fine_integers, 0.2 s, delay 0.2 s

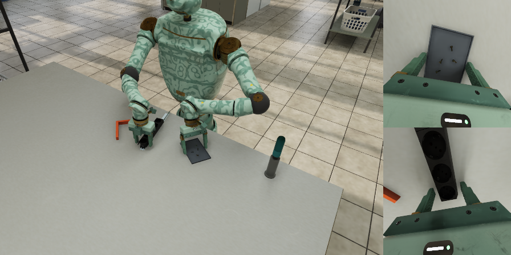R 534 57 27, 0 0 -100, -26 97 0, 62. L 420 274 17, 18 28 -94, 84 -54 0, 96. Base. Camera 1176 735 866, -65 -42 -63, -56 83 3
53362,5744,2665,4147,-31139,-34,6201,41970,27431,1666,-25844,-14121,-4512,9579,0,0,0

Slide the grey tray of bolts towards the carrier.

53406,5760,2909,4144,-31139,-38,6201,42010,27447,1522,-25850,-14116,-4505,10979,1,-3,0
